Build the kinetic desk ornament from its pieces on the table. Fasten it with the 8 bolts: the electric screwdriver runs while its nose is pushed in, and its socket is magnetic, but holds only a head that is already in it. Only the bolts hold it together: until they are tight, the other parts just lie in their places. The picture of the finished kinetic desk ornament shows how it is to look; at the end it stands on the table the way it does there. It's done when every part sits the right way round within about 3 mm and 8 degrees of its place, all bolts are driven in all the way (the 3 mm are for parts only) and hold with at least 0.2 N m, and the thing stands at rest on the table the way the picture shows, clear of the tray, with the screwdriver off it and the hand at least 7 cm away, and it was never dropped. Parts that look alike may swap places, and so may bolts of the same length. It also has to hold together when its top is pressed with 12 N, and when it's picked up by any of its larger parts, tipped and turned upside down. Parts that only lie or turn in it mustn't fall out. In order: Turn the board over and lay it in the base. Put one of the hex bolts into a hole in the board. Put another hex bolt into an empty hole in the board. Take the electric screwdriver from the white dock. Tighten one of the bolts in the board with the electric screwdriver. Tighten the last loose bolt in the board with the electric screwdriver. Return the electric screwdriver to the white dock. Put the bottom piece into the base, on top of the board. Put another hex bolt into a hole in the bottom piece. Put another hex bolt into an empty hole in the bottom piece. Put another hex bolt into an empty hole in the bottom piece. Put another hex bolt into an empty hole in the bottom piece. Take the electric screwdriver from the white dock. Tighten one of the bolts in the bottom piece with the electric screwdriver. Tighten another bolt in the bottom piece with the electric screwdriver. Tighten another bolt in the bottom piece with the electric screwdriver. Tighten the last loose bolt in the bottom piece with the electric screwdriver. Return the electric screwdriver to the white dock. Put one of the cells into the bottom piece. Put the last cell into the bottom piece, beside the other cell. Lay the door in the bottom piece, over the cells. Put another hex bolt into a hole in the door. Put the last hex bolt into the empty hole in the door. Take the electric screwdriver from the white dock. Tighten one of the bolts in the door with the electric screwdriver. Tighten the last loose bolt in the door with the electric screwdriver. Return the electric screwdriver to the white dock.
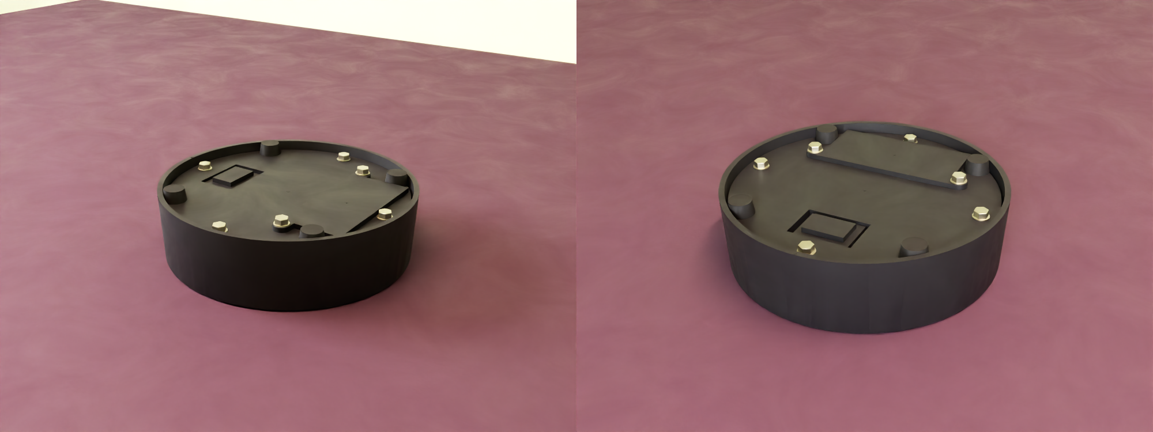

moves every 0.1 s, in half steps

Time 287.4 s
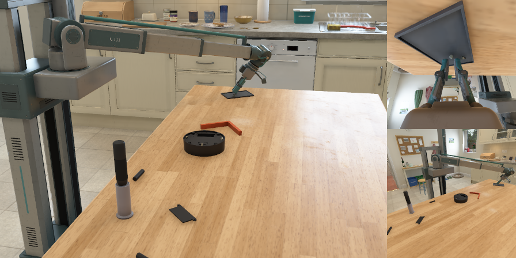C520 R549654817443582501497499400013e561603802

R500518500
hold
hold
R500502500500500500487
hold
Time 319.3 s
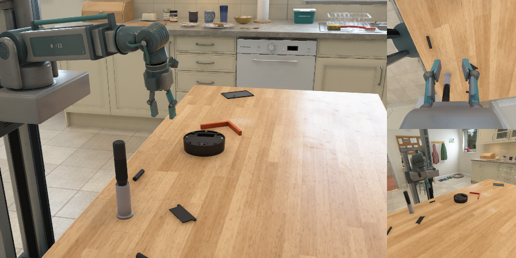C520 R471599566508599513591498459047e445546571

R418472377487500506500
R416478373487500508500
R416486373487500508500
R414494373485500509500
R419510381487500508500
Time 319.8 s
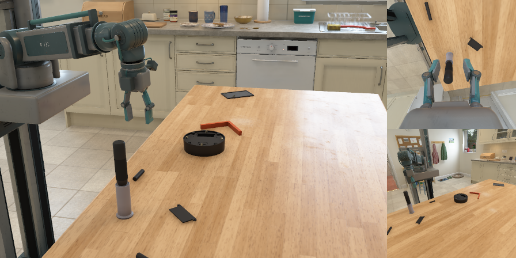C520 R456595543504600506591499459052e435542556

R426528394487500506500
R444550419491500506500
R466572449
R483584473
R492590489
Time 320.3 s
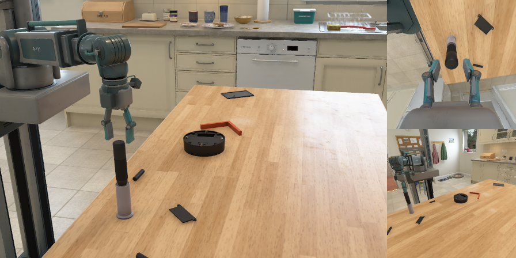C520 R446604529501600501591500459052e428550547

R495590495
R498588498
R500574500
R500556500
R500534500
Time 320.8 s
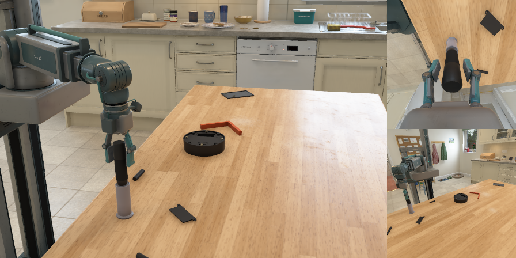C520 R445619528500600500591500459052e428562546

hold
R500508500
hold
hold
hold
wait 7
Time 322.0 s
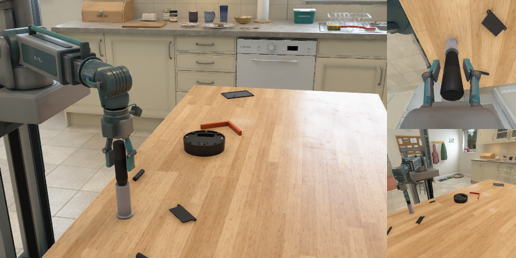C520 R445622528500600500591500459052e428564546

R500500500500500500460
R500500500500500500460
R500500500500500500460
R500500500500500500460
hold
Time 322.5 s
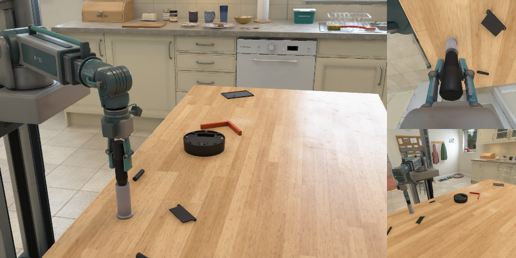C520 R445622528501600500591499459033e428564546

hold
R498498500
R498492500
R498480500
R498462500
R500456500
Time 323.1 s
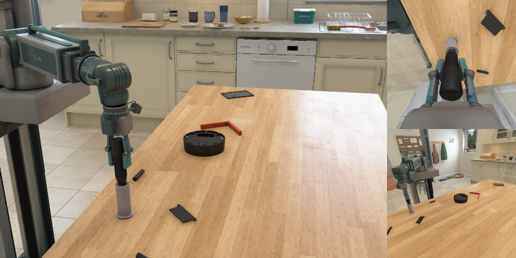C520 R445619528500600500591500459033e428562547

R500464500
hold
hold
hold
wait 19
R500494500
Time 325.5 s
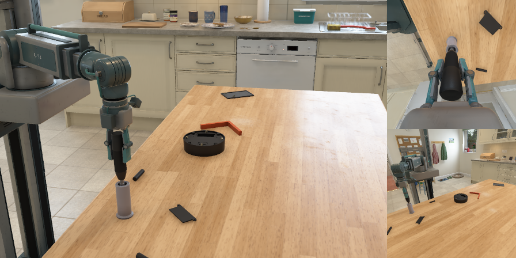C520 R445615528500600500591500459033e428559546

R502476500
R502452500
R502420500
R502396502
R510384510
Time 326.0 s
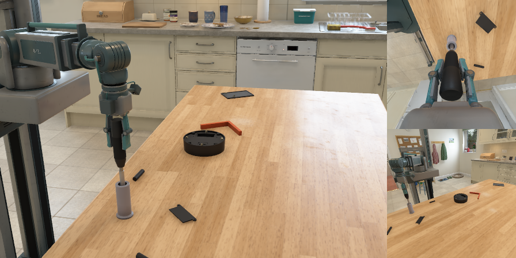C520 R446604528501600500591499459033e428551546

R519386525500498500500
R540412554502496502500
R560440583505494503500
R578468604507492503500
R586484614507490503500
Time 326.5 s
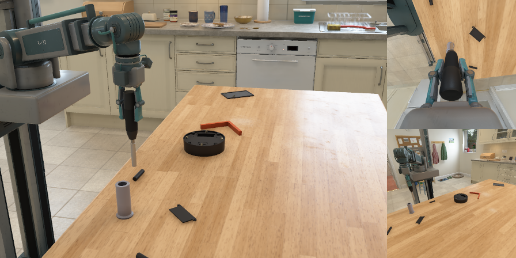C520 R455590540499600502593502462033e435539554

R589492620507490503500
R589496622507490503500
R592496624507492503500
R594496625507492503500
R594496625509492502500
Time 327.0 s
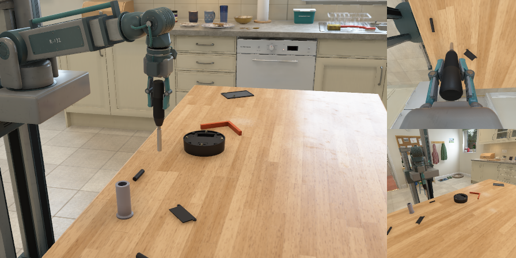C520 R472589563496600505595505468033e451538570

R594498625508490501500
R594500625508490501500
R594502627508490501500
R594502627509490502500
R594502627509492502500
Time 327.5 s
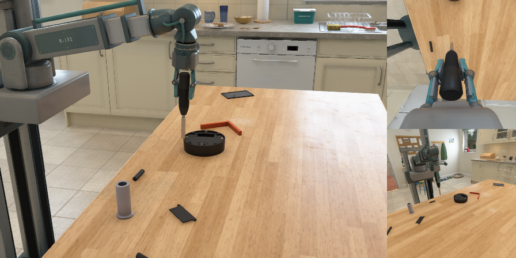C520 R490590587495599509596508475033e467538587

R594500623507492503500
R591502622506492501500
R591504620506492501500
R587508618508492501500
R584514615508492501500
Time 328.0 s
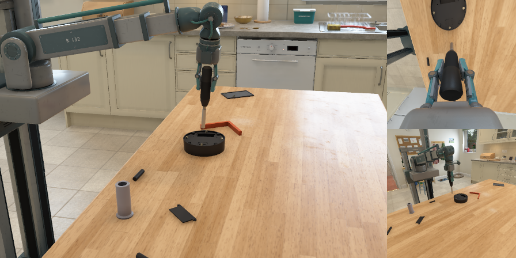C520 R507591609493599513597510480033e485538603

R579520612506492501500
R576528606506492501500
R573538597506492501500
R564556586
R552570574504494501500
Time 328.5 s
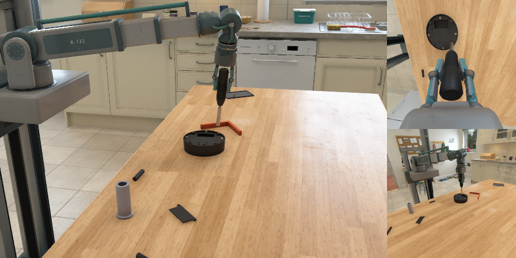C520 R521598628491598516598511485033e500544618

R536576552
R522572533
R511558514
R503540506502500500500
R500522502
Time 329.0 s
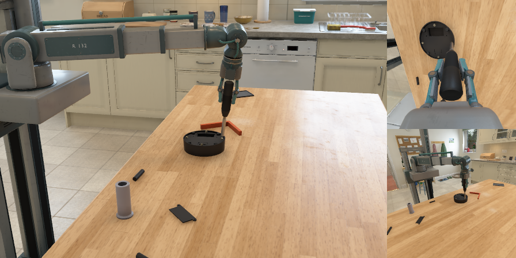C520 R525610634491598517598512487033e505555623

hold
hold
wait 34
R500502500
R498506500
R498508500
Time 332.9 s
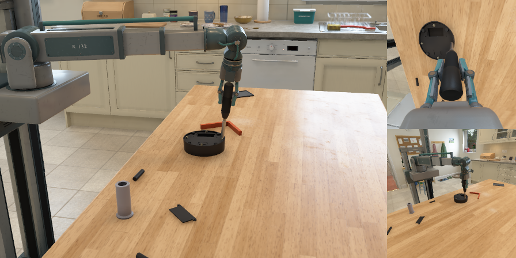C520 R525611634491598517598512487033e505556623

R498508502
R500506502
R500506502
R500506500
R500504500
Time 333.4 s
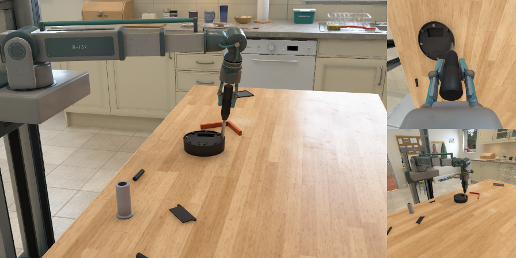C520 R524613634491598517598512487033e505558624

R500502500
hold
hold
hold
hold
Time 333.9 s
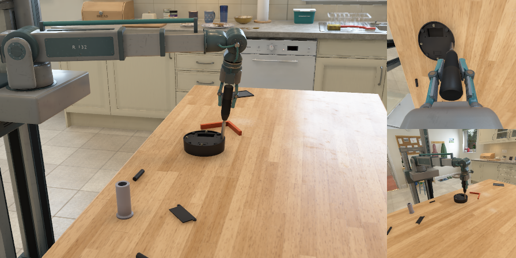C520 R524613634491598518598512487033e505558623

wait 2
R497504507496500499500
R493508516489500494500
R486510525482500491500
R483514530478500490500
R483516532475500488500
